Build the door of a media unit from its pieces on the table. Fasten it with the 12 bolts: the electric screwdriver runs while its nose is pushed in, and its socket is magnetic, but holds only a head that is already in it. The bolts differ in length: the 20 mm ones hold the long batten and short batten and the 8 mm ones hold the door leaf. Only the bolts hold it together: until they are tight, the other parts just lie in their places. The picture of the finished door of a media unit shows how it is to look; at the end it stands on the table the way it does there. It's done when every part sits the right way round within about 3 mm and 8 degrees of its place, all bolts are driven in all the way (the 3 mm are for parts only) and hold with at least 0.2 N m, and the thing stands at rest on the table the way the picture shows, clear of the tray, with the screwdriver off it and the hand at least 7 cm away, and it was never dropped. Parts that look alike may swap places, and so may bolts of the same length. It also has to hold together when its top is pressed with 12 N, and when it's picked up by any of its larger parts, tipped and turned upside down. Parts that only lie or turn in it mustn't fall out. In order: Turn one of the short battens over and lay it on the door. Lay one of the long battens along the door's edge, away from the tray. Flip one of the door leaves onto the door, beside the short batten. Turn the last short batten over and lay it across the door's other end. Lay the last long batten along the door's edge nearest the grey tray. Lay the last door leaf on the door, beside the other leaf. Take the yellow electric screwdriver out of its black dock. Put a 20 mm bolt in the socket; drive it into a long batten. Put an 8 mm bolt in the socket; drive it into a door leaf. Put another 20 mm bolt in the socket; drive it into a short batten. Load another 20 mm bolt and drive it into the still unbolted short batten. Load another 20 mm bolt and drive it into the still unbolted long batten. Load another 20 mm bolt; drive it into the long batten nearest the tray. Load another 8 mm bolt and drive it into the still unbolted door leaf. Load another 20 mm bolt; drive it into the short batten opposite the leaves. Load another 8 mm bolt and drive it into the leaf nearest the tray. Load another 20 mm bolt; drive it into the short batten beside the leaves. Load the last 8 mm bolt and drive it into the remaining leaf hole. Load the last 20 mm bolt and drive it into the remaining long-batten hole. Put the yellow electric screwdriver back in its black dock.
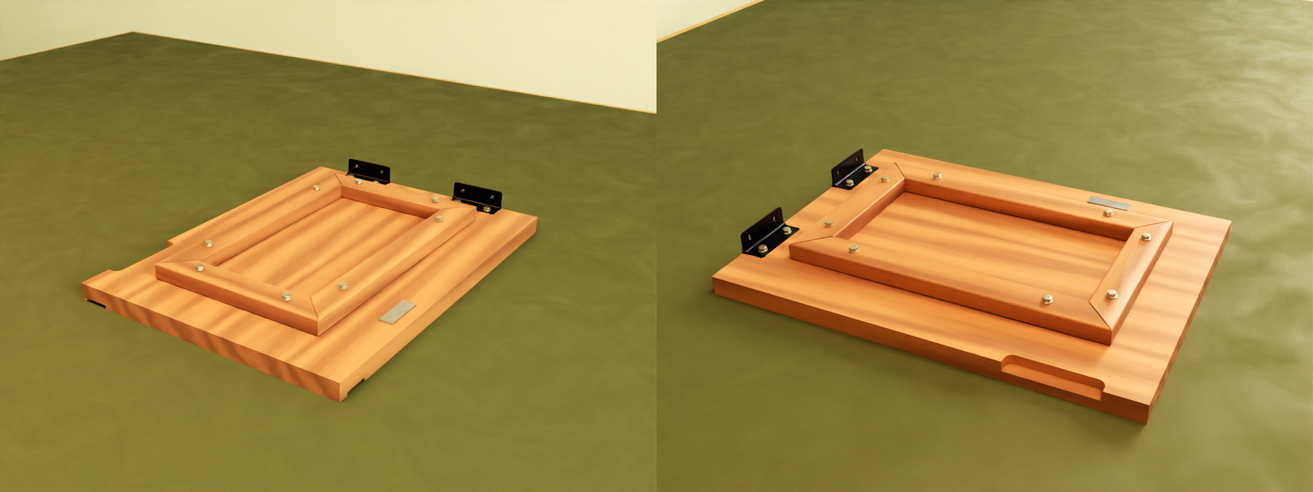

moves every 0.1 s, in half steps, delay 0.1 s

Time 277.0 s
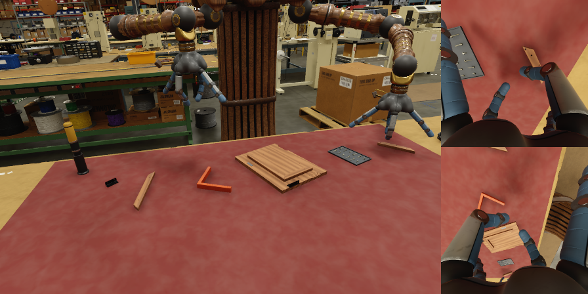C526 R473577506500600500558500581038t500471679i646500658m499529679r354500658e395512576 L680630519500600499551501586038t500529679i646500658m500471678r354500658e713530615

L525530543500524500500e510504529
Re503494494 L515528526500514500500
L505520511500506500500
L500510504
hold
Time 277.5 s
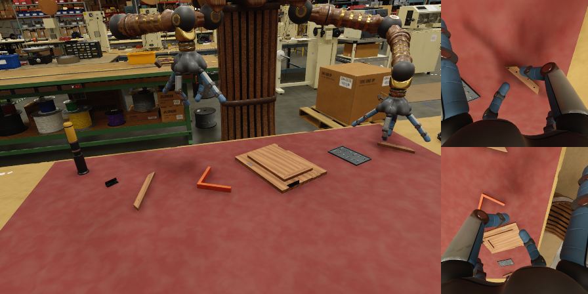C526 R473577506500600500558500581038t500471679i646500658m499529679r354500658e395511576 L686637529500600499568501574038t500529679i646500658m500471678r354500658e716531624

hold
hold
L500500502
hold
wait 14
L500506500
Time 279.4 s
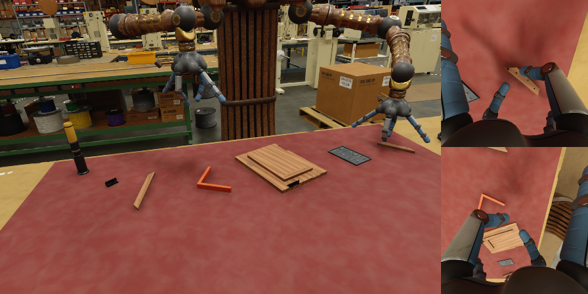C526 R473577506500600500558500581038t500471679i646500658m499529679r354500658e395512576 L686638530500600500567500574038t500529679i646500658m500471678r354500658e715531624

L500514500
L502524502
L504530503502498500500
L504530502
L502524502500500500500
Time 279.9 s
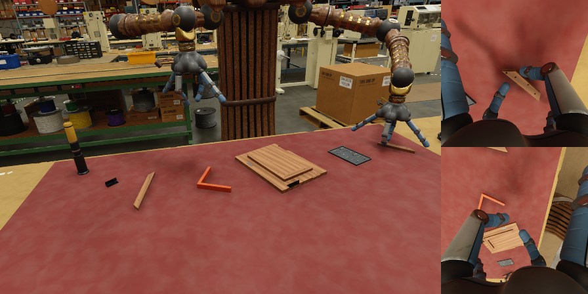C526 R473577506500600500558500581038t500471679i646500658m499529679r354500658e395512576 L687644530500600501567500575038t500529679i646500658m500471678r354500658e714535623

L500514502
L500506502
hold
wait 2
Lm500500501
hold
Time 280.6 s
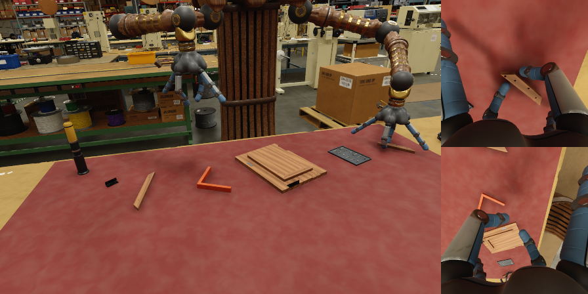C526 R473577506500600500558500581038t500471679i646500658m499529679r354500658e395512576 L687646529500600501567500574037t500529679i646500658m500472679r354500658e714537622

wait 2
L500498502
Lt500495500m500505500
Lt500489500m500511500
L500496502t500488500m500513500
L500496502t500498499m500504498
L498494502t500495497i497500502m500508495r505500504
L498494500t500493495i493500506m500511493r508500506
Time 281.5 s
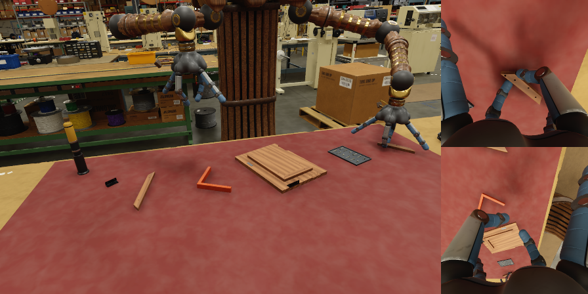C526 R473577506500600500558500581038t500471679i646500658m499529679r354500658e395512576 L687646529500600501567500574021t500521679i646500658m500480679r354500658e714537623

L500494500i492500506m500509496r508500506
Li492500506r508500506
Lt500494497i492500506r508500506
Li492500505r508500505
Li492500505r508500505
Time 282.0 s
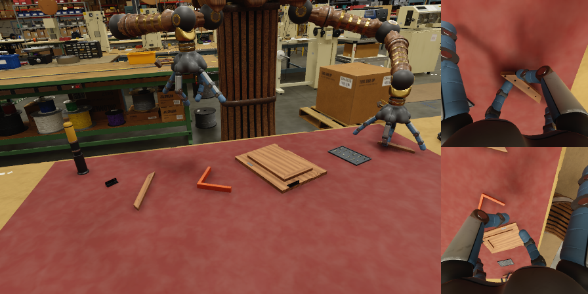C526 R473577506500600500558500581038t500471679i646500658m499529679r354500658e395511576 L687645529500600501567500574018t500519678i636500666m500481678r365500666e714536623

Li492500505r508500505
Li492500505r508500505
Li492500505r508500504
Li491500504r509500504
Li493500503r507500503
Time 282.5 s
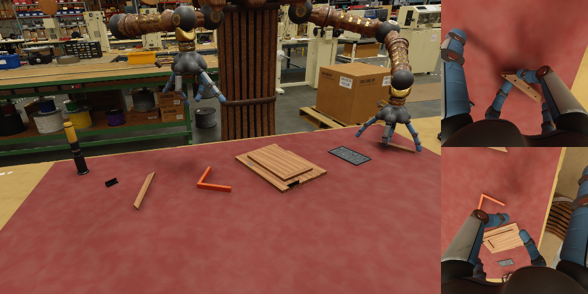C526 R473577506500600500558500581038t500471679i646500658m499529679r354500658e395512576 L687645529500600501567500574018t500519678i622500674m500481678r379500674e714536623

Li495500502
Rt500499500i499500500m501501500r501500500
Rt500484505i493500506m501516505r506500505 Lr501500501
Rt500465508i482500513m500531507r514500511
Rt500439504i475500516m500557505r525500516
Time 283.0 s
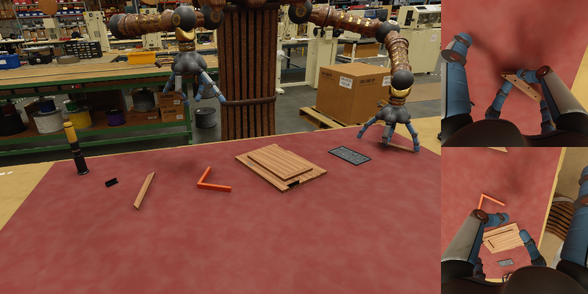C526 R473577506500600500558500581045t500467680i644500659m500532680r356500659e395512576 L687645529500600501567500574018t500519678i616500677m500481678r384500677e714536623

Rt500444498i476500514m500559498r524500515
Rt500461494i482500509m500543495r517500509
Rt500480494i488500505m500525494r513500505
Rt500488496m500515495
Rt500494498
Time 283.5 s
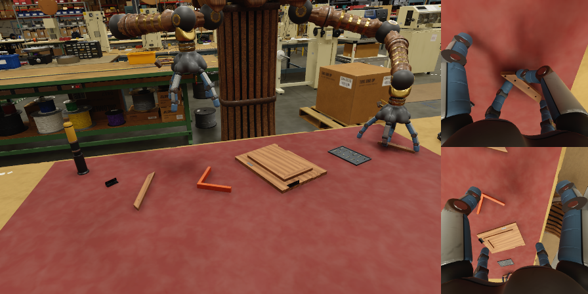C526 R473577506500600500558500581184t500397681i613500678m500601682r385500677e395512576 L687645529500600501567500574018t500519678i616500677m500481678r384500677e714536623

Rt500496499
hold
Rt500500499
Rt500501500
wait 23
R502498504500500498500t500504500i496500500m500496500r505500500 L500496502
R515496506501500492500t500509500i490500500m500490500r510500500 L500492502
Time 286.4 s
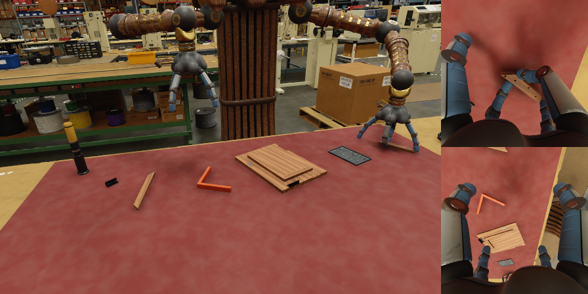C526 R473577506500600500558500581196t500390679i610500679m500609679r390500679e395512576 L687645529500600501567500574018t500519678i616500677m500481678r384500677e714536623

R529494509502500484500t500511500i488500500m500488500r512500500 L500486502e501488494
R546492511505500471500t500509500i488500500m500488500r512500500 L500474502
R562492515507500459500t500507500i488500500m500488500r512500500 L496460502
R577488517510502448500t500505500i488500500m500488500r512500500e504580516 L490446501498506504500
R589488517511502442500t500505500i488500500m500488500r512500500 L482438500497512508500
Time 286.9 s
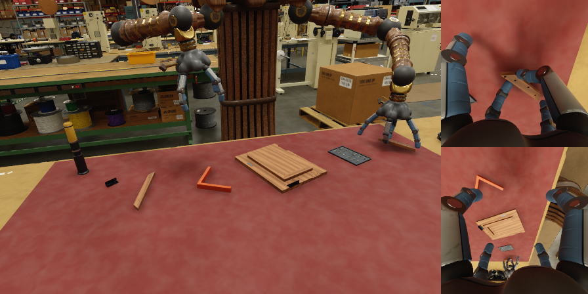C526 R486576508525597504556482581166t500405679i592500679m500591679r409500679e395525579 L686639529499600500567500574018t500519678i616500677m500481678r385500677e715531624

R597488519511500440500t500506499i488500500m500488500r512500500e520606514 L464440500496522515500
R601492520509500440500t500508499i488500500m500488500r512500500 L446446501492532521500
R599492522509502440500t500509500i488500500m500488500r512500500e535620522 L427450497487542528500t500493497m500508496e502508518
R598492524511502438500t500510500i488500500m500488500r512500500 L411456499484548534500
R596494525511502438500t500510500i488500500m500488500r512500500e556630531 L405460501480552537500e496536519
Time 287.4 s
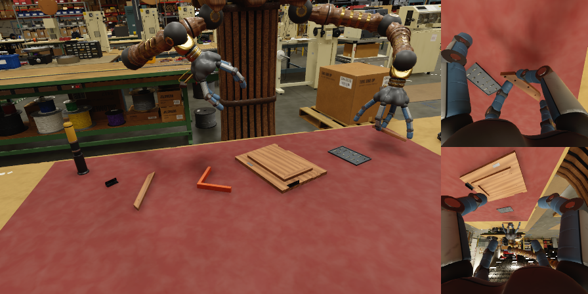C526 R511572513567573512540451577140t500415679i575500679m500575679r425500679e400548583 L674625528484599496582516555018t500519678i616500677m500481678r385500677e717529628

R593496523511500440500t500510500i488500500m500488500r512500500 L405460499476552535500
R593494521511500442500t500509500i488500500m500488500r512500500e580624533 L407458499472548534500
R593494521511500444500t500511500i488500500m500488500r512500500 L407458499470546534500
R585496520508502449500t500512500i488500500m500488500r512500500e589604534 L407458499468546534500e481564512
R571498518507502457500t500512500i488500500m500488500r512500500 L403460502464544533500
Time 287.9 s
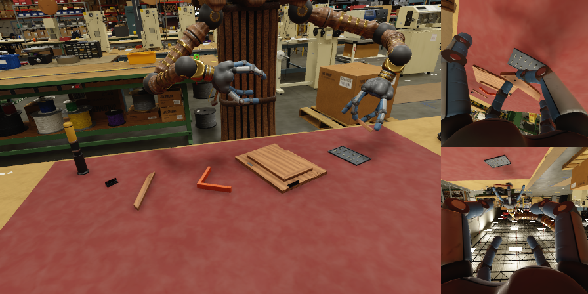C526 R540569519596522517503429570103t500433679i556500679m500555679r445500679e424587594 L645612528448585489585552501018t500519678i616500677m500481678r385500677e714544634

R550496514506502469500t500512500i488500500m500488500r512500500 L401460500460542533500e471576510
R533496510504500479500t500512500i488500500m500488500r512500500 L401460496456540534500
R515498504t500512500i489500500m500493500r511500500 L403460498453536532500e458584505
Rt500512500i494500500m500494500r505500500 L403462500451532530500
Rt500512500i496500500m500496500r504500500 L405462501449530530500
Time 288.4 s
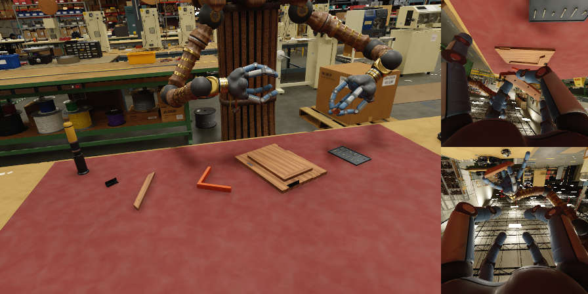C526 R551568521598501517489427568070t500450679i540500679m500540679r461500679e434596597 L621601527424563485561563453018t500519678i616500677m500481678r385500677e707560636

Rt500501499i497500499m500497499r503500499 L405462499447526531500e436590502
Rt500502499i492500498m500492498r508500498 L405462497445522529500
Rt500502499m500493498 L403460498445520529500e421586497
Ri495500498m500494498r505500498 L401462500443516529500
Rr502500499 L403464498443512529500e409582495
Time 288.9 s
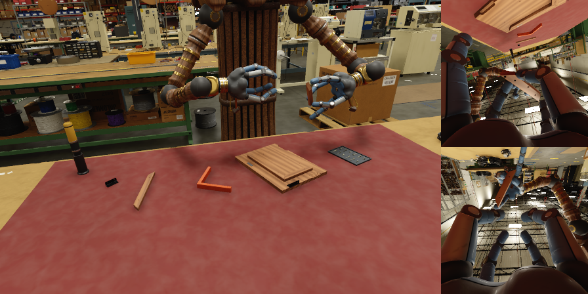C526 R551567521598501517489427568053t500459678i531500678m500532678r469500678e434596597 L594590526407532482530540414018t500519678i616500677m500481678r385500677e689584637

L415468498449510526500
L431472498456506521500
L450480500470502516500
L468486502481500510500e465520494
L484492502491500505500
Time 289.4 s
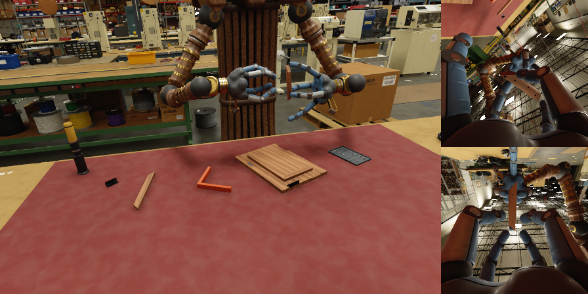C526 R550567521598501517489427568049t500462678i529500676m500530677r470500677e434596597 L573581524402504483518504402018t500519678i616500677m500481678r385500677e668601636

hold
hold
hold
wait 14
R502498504500500498500t500502499i497500499m500497499r503500499
R508500503t500506498i492500497m500492497r508500497
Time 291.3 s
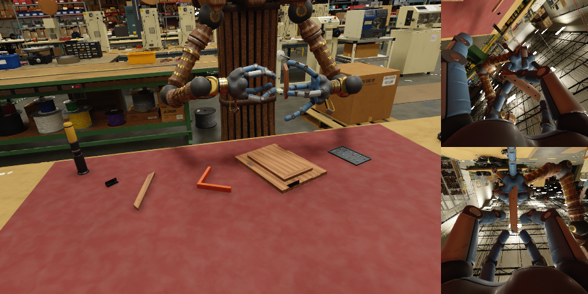C526 R551567521599501517489427568049t500462678i529500676m500530676r470500677e434596597 L571580524402501482518500402018t500519678i616500677m500481678r385500677e666602635

R514502502500500496500t500508497i490500496m500490496r510500496
R523502503499498494500i493500497m500493497r507500497
R529502507499498492500t500497503i513500505m500512505r487500505
R533500508499498492500m500515506e523508491
R533500508499498494500t500496503i513500505
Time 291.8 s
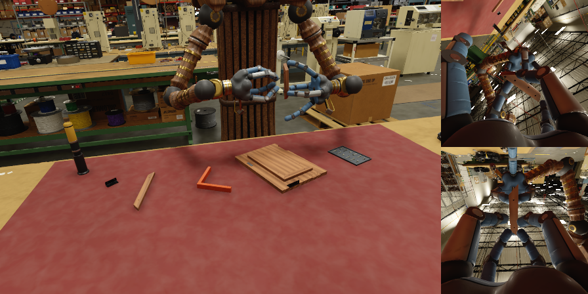C526 R555568522598496518485428568035t500468676i523500674m500523674r477500674e438599597 L571580524402501482518500402018t500519678i616500677m500481678r385500677e666602635

R529500505500498496500r495500501
R523500503 Lm499508497
R513498505500500498500
R507498505
Lm500509496
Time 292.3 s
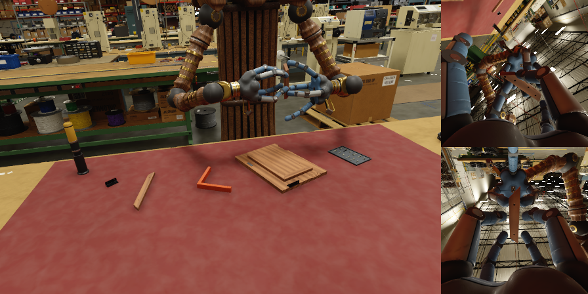C526 R562568523598493520481429568052t500464679i535500679m500535679r464500679e442600596 L571580524402501482518500402018t500518678i616500677m500480679r385500677e666602635

R502498504 Lm501509495
hold
R500498502
hold
Lm499509496
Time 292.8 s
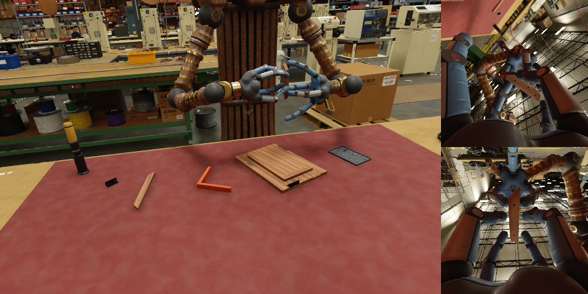C526 R563568523598492520481429568052t500464679i535500679m500535679r464500679e443601596 L571580524402501482518500402018t500518678i616500677m500480679r385500677e666602635

hold
hold
Lm500509495
hold
hold
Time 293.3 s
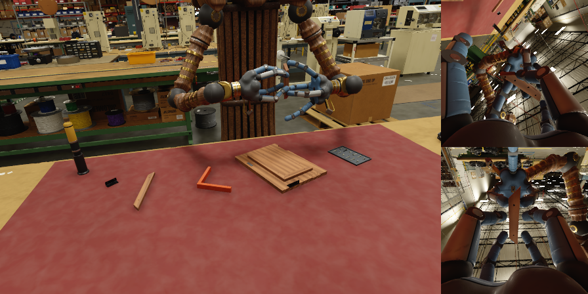C526 R563568523598492520481429568052t500464679i535500679m500535679r464500679e443601596 L571580524402501482518500402018t500518678i616500677m500480679r385500677e666602635

hold
hold
R502500504
R506500503500500498500
R508498503
R506498503500498498500
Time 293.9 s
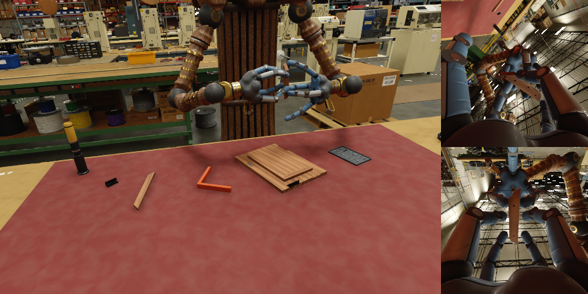C526 R563568523598492520480429568052t500464679i535500679m500535679r464500679e443601596 L571580524402501482518500402018t500518678i616500677m500480679r385500677e666602635

R504498503500498498500
hold
hold
R500500502
Lm501509496
hold
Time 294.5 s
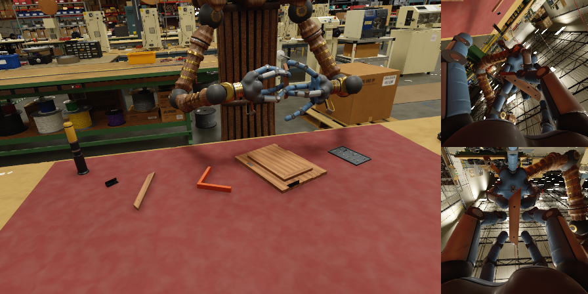C526 R564568523597491521479429567052t500464679i535500679m500535679r464500679e444601595 L571580524402501482518500402018t500518678i616500677m500480679r385500677e666602635

hold
Rt500504500i496500500m500496500r504500500 Lt500495497m500510495
Rt500509500i490500500m500490500r509500500
Rt500512500i488500500m500488500r512500500
Rt500512500i487500500m500487500r512500500
